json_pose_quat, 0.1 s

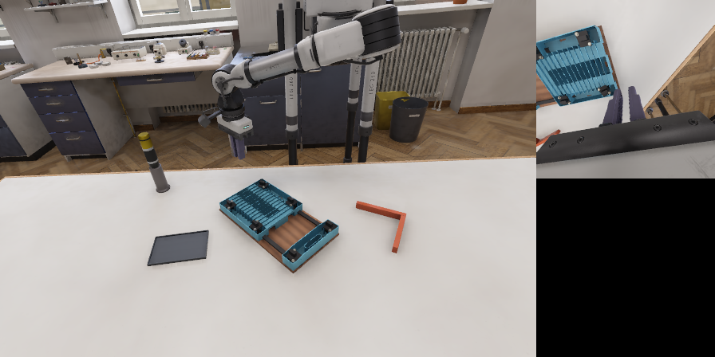R 523 -319 135, 0 -1 -100, -72 -70 1, 12. Base. Camera 1264 -155 573, -81 -9 -58, -5 100 -8
{"arm": {"position": [0.523, -0.319, 0.135], "rotation": [0.003, 0.921, -0.390, 0.001], "gripper": 0.012}, "base": [0.000, 0.000, 0.000]}

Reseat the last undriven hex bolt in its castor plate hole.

{"arm": {"position": [0.525, -0.275, 0.112], "rotation": [-0.001, 0.940, -0.342, -0.002]}}
